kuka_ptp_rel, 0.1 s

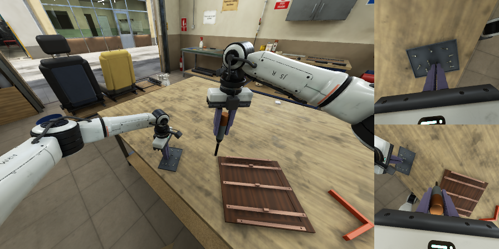R joints 97 10 -83 67 -87 101 43, 532 -40 1018, 0 0 -100, 25 -97 0, 30. L joints 75 31 -92 70 -99 76 -54, 549 211 775, 0 0 -100, -100 7 0, 4. Torso joints 357. Base. Camera 155 17 1338, 77 15 -62, 20 -98 0

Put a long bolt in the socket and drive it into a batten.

R: GRIP(0.3)
L: PTP_REL {A1 -0.01, A2 -0.10, A3 -0.01, A4 0.05, A5 -0.03, A6 0.01, A7 0.16}
L: GRIP(14.2)
